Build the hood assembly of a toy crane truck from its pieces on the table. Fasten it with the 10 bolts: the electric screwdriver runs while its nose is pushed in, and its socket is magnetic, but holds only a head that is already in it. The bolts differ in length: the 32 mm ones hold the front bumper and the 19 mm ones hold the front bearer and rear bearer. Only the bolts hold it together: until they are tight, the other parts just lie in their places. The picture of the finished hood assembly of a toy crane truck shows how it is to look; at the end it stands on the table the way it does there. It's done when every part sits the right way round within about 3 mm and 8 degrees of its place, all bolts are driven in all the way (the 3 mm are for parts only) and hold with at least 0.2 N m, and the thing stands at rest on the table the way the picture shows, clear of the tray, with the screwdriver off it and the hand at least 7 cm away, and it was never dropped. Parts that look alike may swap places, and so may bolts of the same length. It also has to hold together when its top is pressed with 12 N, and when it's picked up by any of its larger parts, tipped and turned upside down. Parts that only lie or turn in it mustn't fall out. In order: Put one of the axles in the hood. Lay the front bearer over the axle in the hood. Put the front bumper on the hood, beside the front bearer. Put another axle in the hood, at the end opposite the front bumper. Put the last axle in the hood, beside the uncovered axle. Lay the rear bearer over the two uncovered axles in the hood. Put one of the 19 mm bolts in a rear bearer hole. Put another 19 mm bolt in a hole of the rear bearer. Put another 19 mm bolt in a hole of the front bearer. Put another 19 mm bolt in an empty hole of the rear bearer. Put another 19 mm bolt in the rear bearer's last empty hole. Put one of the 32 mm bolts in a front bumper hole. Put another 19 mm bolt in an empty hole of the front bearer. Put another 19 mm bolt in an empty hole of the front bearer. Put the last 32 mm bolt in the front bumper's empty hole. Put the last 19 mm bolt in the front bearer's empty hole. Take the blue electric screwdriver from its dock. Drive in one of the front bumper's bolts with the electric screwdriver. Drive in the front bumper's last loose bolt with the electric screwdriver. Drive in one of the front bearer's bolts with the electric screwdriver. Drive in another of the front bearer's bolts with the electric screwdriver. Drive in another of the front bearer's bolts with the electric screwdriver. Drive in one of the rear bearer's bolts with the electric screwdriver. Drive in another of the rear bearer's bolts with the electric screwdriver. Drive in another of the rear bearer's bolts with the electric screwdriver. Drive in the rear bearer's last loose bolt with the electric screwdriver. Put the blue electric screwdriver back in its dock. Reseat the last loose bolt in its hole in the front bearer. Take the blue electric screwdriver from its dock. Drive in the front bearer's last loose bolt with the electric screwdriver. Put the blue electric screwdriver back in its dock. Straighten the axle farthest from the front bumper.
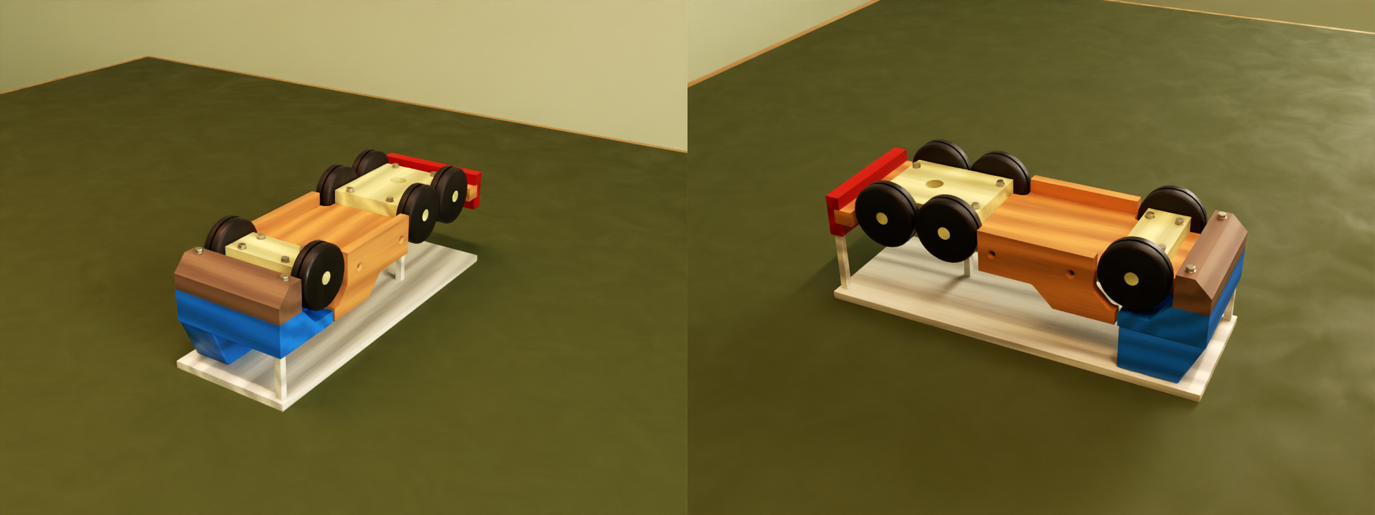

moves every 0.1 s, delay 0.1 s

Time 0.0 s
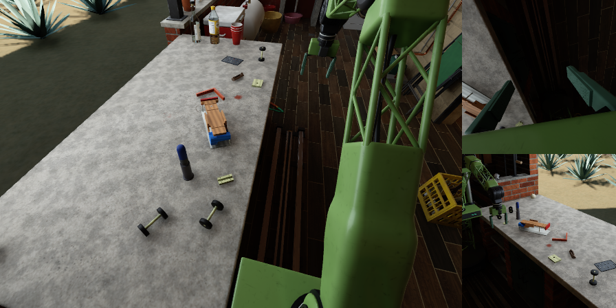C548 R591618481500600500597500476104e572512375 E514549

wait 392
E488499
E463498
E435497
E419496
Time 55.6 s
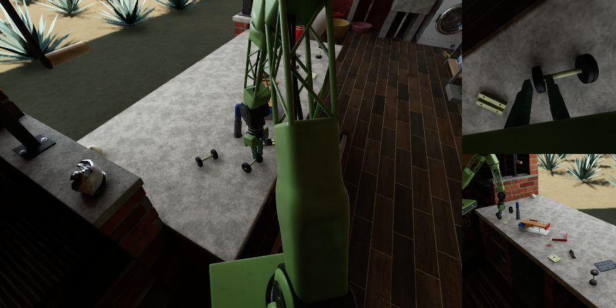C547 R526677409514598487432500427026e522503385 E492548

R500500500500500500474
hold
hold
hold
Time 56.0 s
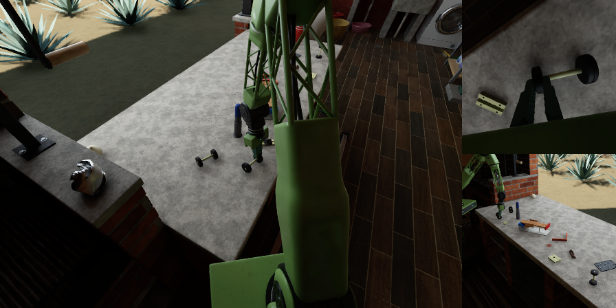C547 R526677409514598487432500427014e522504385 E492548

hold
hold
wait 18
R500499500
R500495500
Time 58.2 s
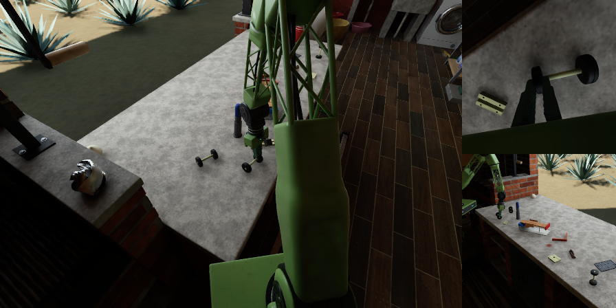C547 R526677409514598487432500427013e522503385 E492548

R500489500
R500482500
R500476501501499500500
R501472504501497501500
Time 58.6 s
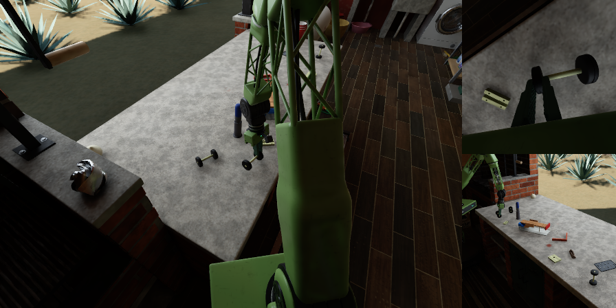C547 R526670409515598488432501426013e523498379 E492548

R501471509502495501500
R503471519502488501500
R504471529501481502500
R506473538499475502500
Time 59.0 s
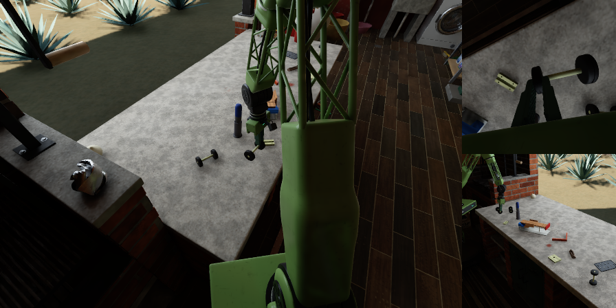C547 R527655419514599493451500413013e526491370 E492548

R506477542497471502500
R506482544496469502500
R507486544495469503500
R507488543495469503500
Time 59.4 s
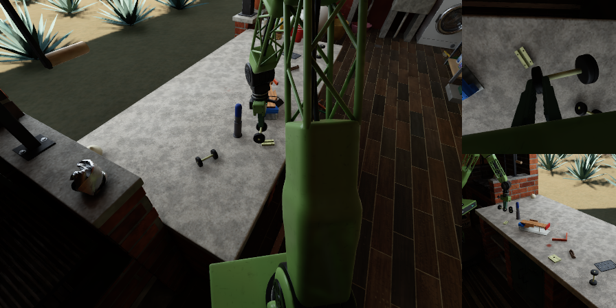C547 R530647438513599492495492400013e529492372 E492548

R506490543495469504500
R505491542495469504500
R505493542495469505500
R505494542495470505500
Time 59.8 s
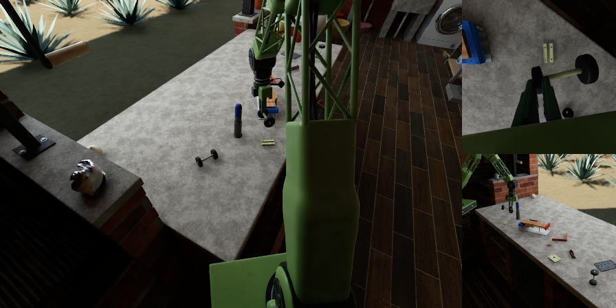C547 R532643457510599489542486410013e531498380 E492548

R506495542495470505500
R505497542495469506500
R505497541496469507500
R505500541496470507500
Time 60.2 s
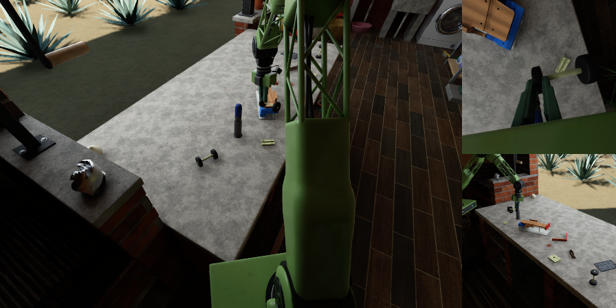C547 R534642475506599486579486440013e534507391 E492548

R505501540497470507500
R505503539497470508500
R505504537498471508500
R504508533498475507500
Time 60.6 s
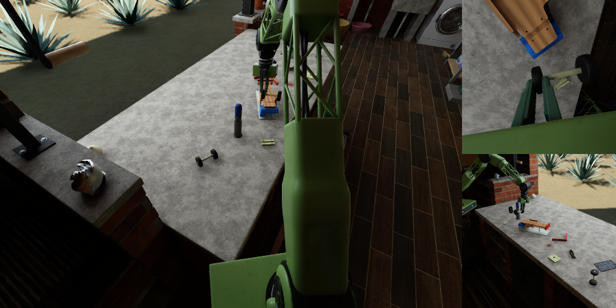C547 R536643490502599483597494476013e537519402 E492548

R503511525498480506500
R502516517499487504500
R501520509499492502500
R499519504
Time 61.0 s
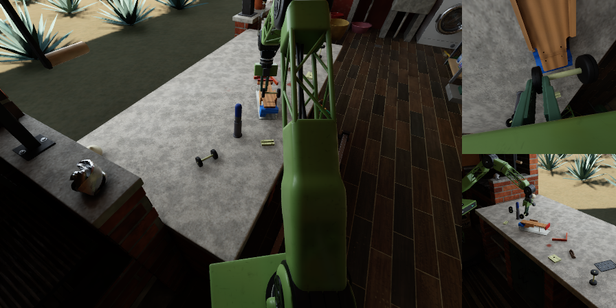C547 R536651498500598480600500499013e538529410 E492548

R500516501
R500510500
R500506500
hold
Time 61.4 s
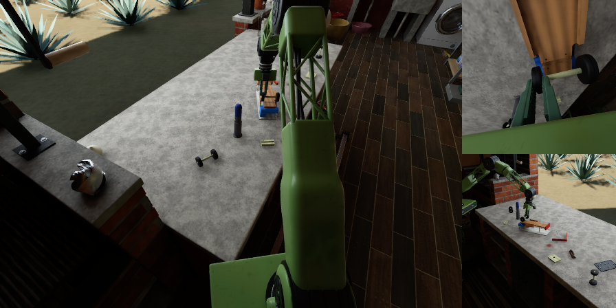C547 R536655498500598480600500499013e538532412 E492548

hold
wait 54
R501501502500500501500
R501501503
R501501504500499501500
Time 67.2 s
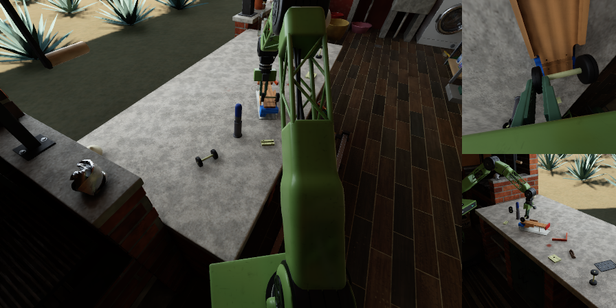C547 R536655499499598480600501499013e538533412 E492548

R500500503
hold
hold
hold
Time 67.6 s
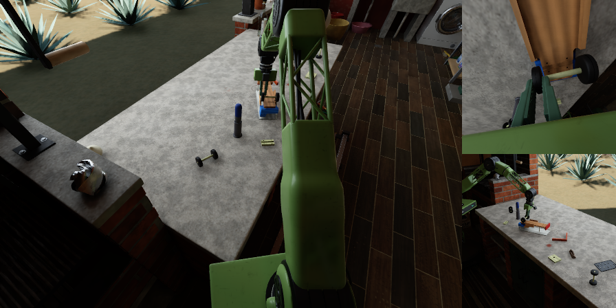C547 R536655500499598480600501499013e539533413 E492548

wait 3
R500502501
R501504501
R501505500
R500504500
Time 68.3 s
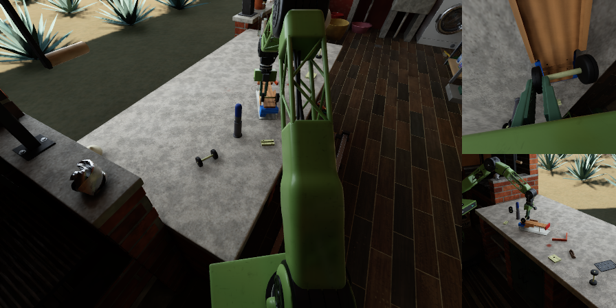C547 R537657500498598480600501499013e539534414 E492548

R500504500
R500505500
R500505500
R500505500
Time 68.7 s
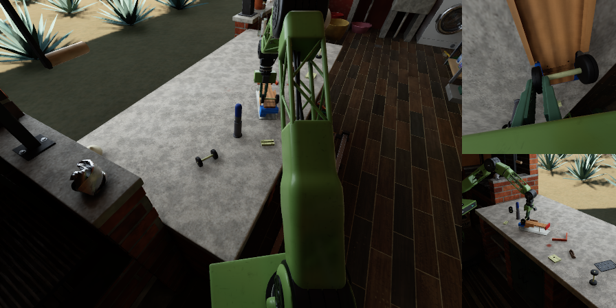C547 R537659500499598480600501499013e539535414 E492548

R500505500
R500505500
R500505500
R500505500
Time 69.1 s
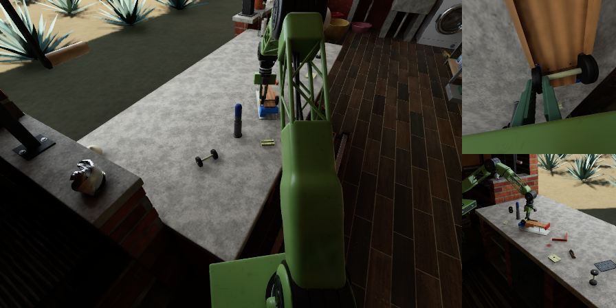C547 R537661500499598481600501499013e539536415 E492548

R500505500
R500506500
R500505499
R500504499
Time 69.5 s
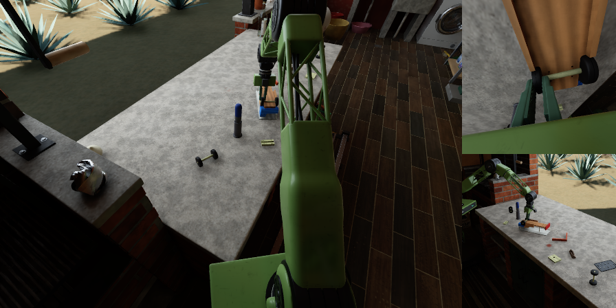C547 R537663500499598481600501500013e539537416 E492548

hold
R500502500
R500500500500500500500
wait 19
R500500500500500500514
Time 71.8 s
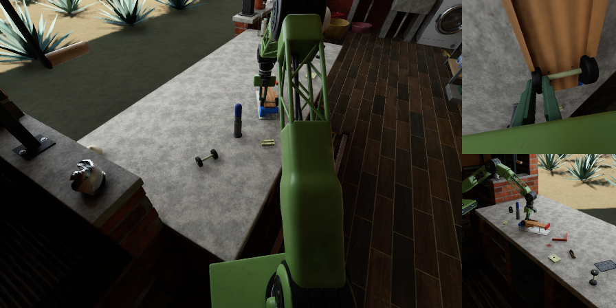C547 R537663500499598481600501500013e538537415 E492548

R500500500500500501509
hold
hold
hold
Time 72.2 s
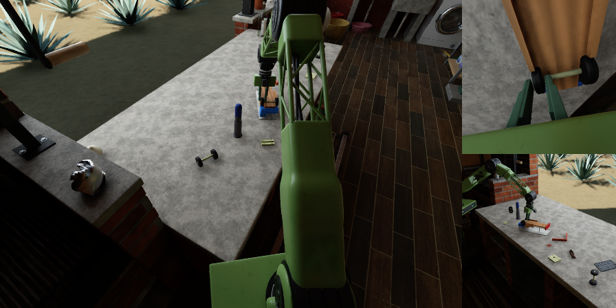C547 R537663500498598481600502500022e539537416 E492548

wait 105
R500499500
R500495500
R500488500
R500480500
R499477496500502501520
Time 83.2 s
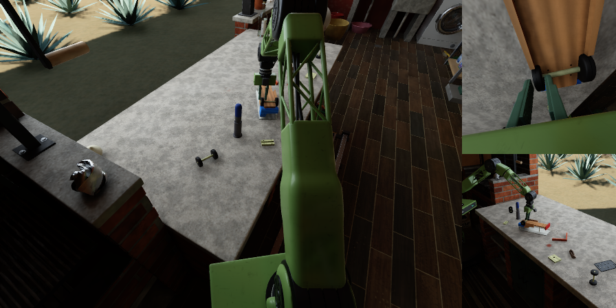C547 R537659500498598481600502500022e539535414 E492548

R496478489499505503500
R493484480498509506500
R489491469496514510500
R486495459494519513500
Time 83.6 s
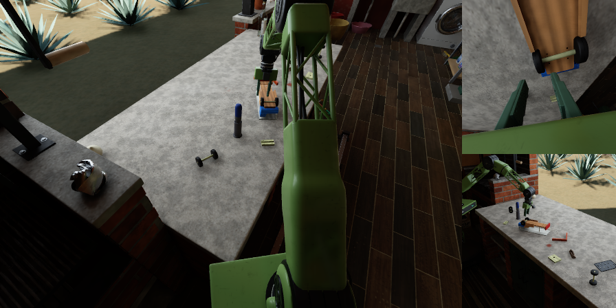C547 R534651494490597479599508489042e541526408 E492548

R484499454492523514500
R483502452489525515500
R483504452488525515500
R483507452487525514500
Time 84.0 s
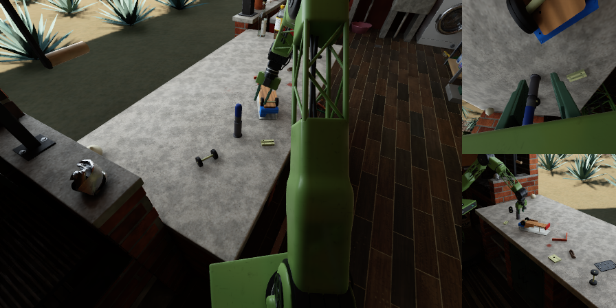C547 R527651471459588475583524450042e547518401 E492548

R484508452486526513500
R485511454485526511500
R485515456484525510500
R486519459483524510500
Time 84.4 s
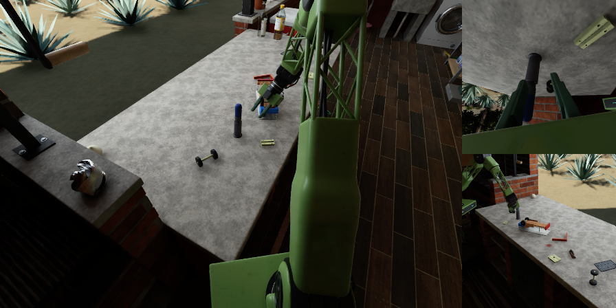C547 R520656451437574478553521418042e553515398 E492548

R488524462483522508500
R490527468484519506500
R493527477487513504500
R497524486491507503500
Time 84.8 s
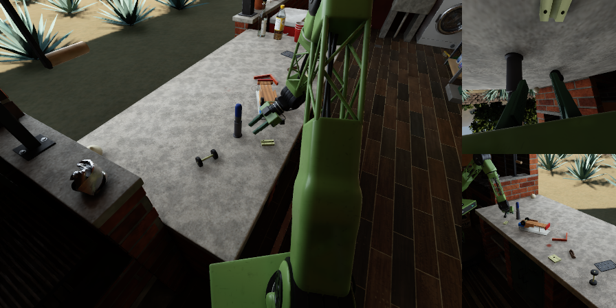C547 R516667437425563482527504404042e557521402 E492548

R498518493495503502500
R499510498
hold
R500501500
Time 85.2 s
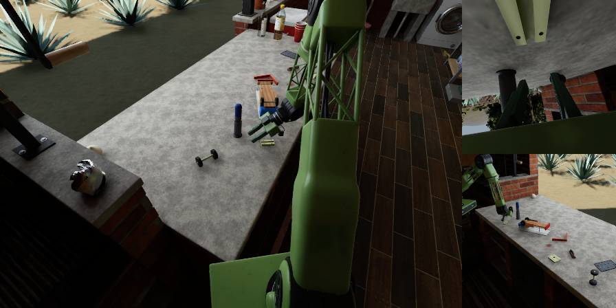C547 R515672435423561481524500403042e559526406 E492548

hold
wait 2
B500500497
B500500484
B500500466
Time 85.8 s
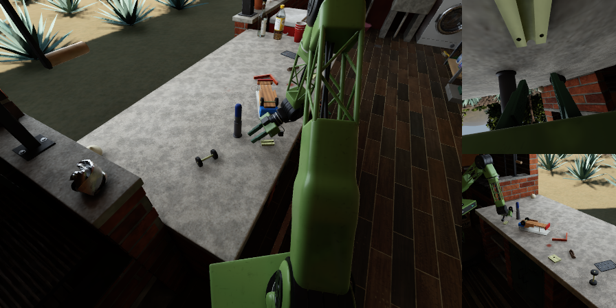C547 R515672435423561481524500403042e560526406 E492548

B500500453
B500500450
B500500457
B500500473
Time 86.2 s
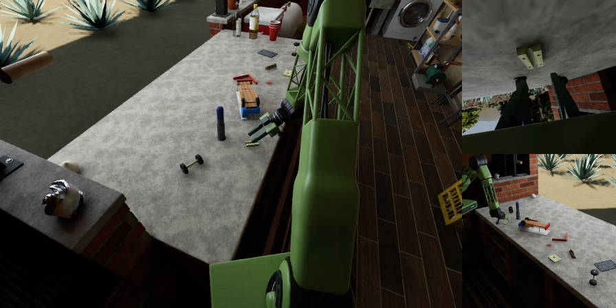C547 R515672435423561481524500403042e559526406 E492548

hold
hold
hold
hold
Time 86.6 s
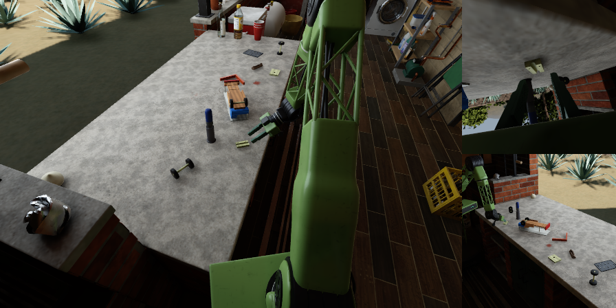C547 R515672435423561481524500403042e559526406 E492548

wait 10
R500502500
R500505500
R500506500
R500505500
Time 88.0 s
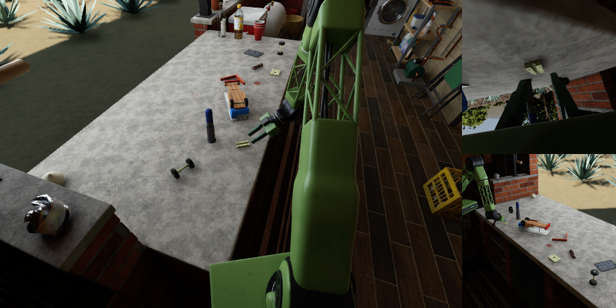C547 R515674435423561481524500403042e559527407 E492548

R500503500
hold
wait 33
R499500500
R496503502
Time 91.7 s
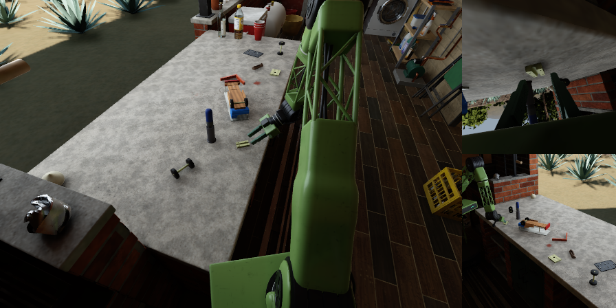C547 R515675435423561481524500403042e559527407 E492548

R494506503500499500500
R492507502
R492507500
R490508498
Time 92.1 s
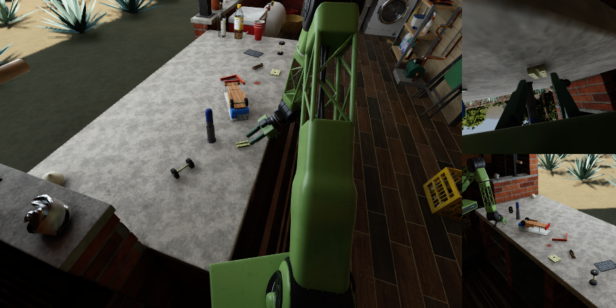C547 R512677436423561481525500403042e556530410 E492548

R489509497
R490508497
R493506498
hold
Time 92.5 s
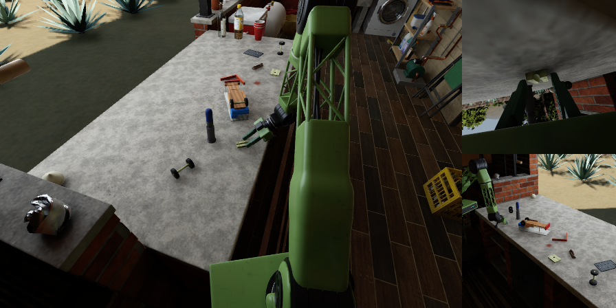C547 R508681435423561481525500403042e553532411 E492548

hold
R500500500500500500460
R500500500500500500460
R500500500500500500460
hold
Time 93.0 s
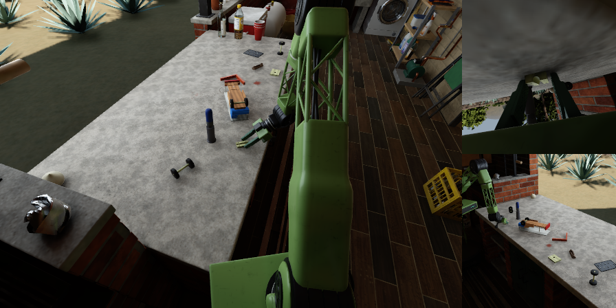C547 R508681435423561481525500403042e553532412 E492548

hold
R500500500500500500468
hold
hold
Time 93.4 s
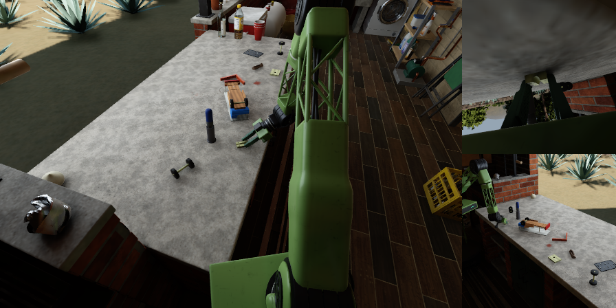C547 R508681435423561481525500403031e553532412 E492548

hold
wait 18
R500498500
R500494500
R500487500
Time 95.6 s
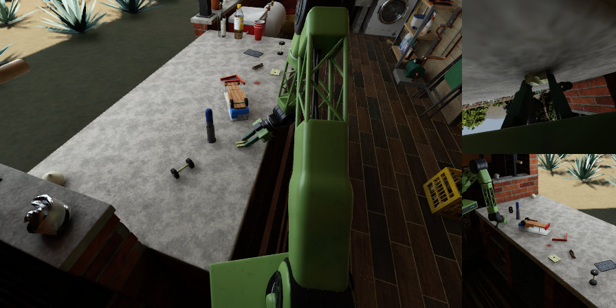C547 R508679435423561481525500403031e553531411 E492548

R500479500
R500473500501500499500
R500471500502499499500
R499468501503499499500
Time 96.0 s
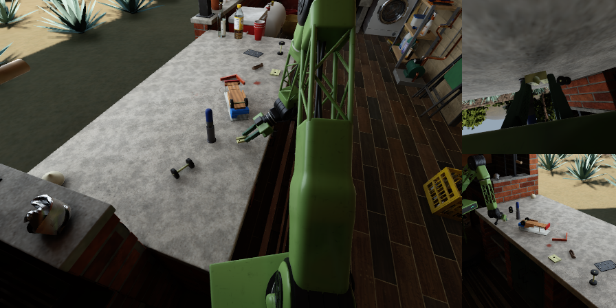C547 R508669435424562481525502403031e552522404 E492548

R500463501504499498500
R500457499504498496500
R499452499504497494500
R499451499503496490500
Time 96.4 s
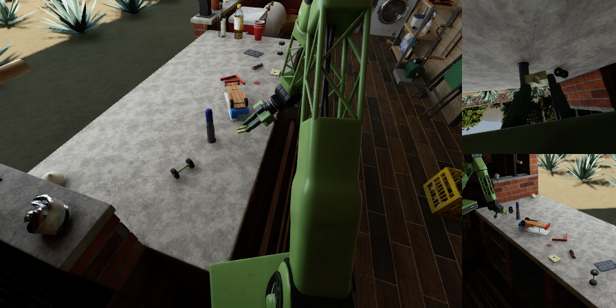C547 R507651435428568483528506404031e549507390 E492548

R500451498502495486500
R501453498501495482500
R502457499501496476500
R502463499501497472500
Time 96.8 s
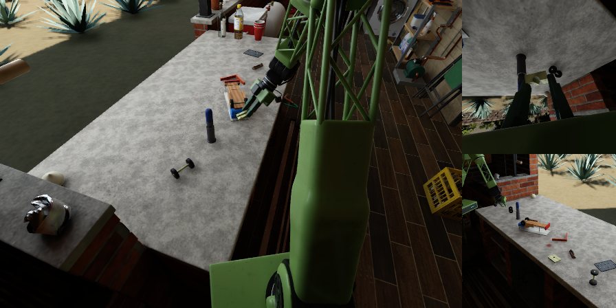C547 R508630434451585481536500407031e540490370 E492548

R502472499502498471500
R503479500503500471500
R503486501505502471500
R503491501507502471500
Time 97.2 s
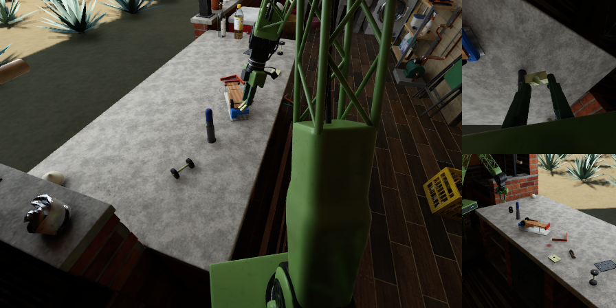C547 R510620434496599487532489406031e528482356 E492548

R503498502510502473500
R502503502512502474500
R501509502513501477500
R499517502513500480500
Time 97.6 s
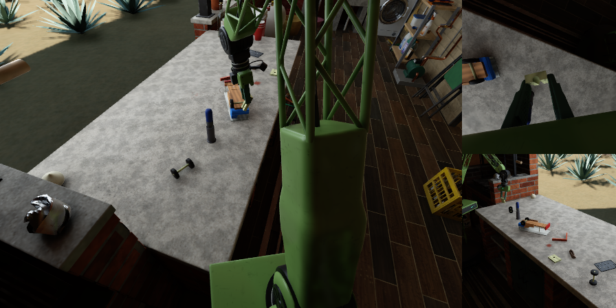C547 R511621435531595505527496404031e517481352 E492548

R499521502513499481500
R498530503513498484500
R497543502511496486500
R498551501508496489500
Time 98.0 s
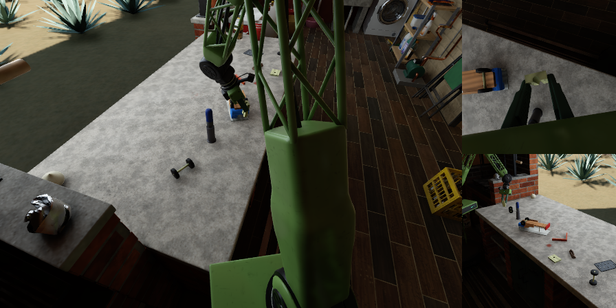C547 R510633436549584521530506405031e504487359 E492548

R497554499504496492500
R499553498500497495500
R499551499498498497500
R500545499497499497500
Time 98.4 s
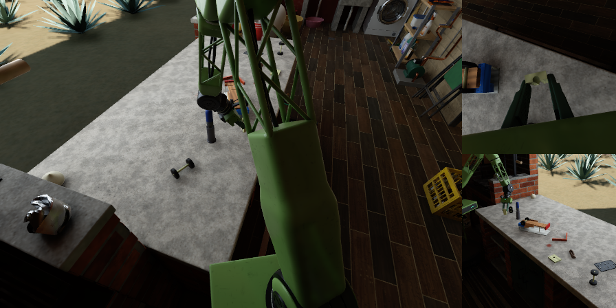C547 R510658436556579525535505406031e494501374 E492548

R500537498496499498500
R500527499496499499500
R501517499498500499500
R500509499
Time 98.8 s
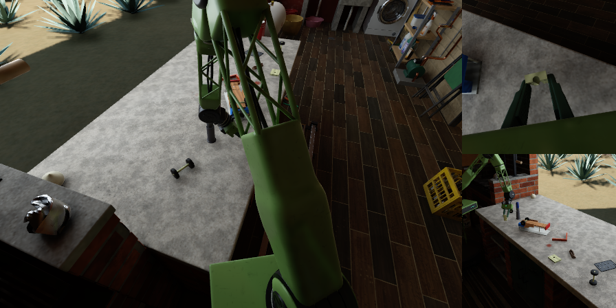C547 R510669435558579522535500406031e490511383 E492548

hold
hold
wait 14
R500501500
R500502500
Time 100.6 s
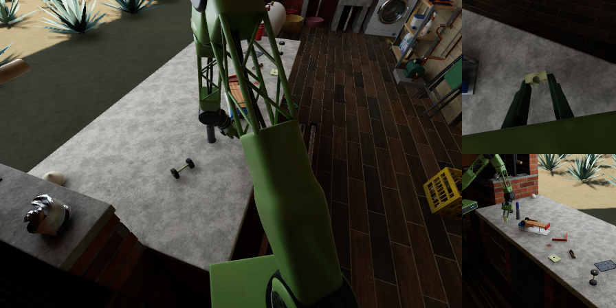C547 R510669435558579522535500407031e489511384 E492548

R500504500
R500507500
R500510500
R500510500499500501500
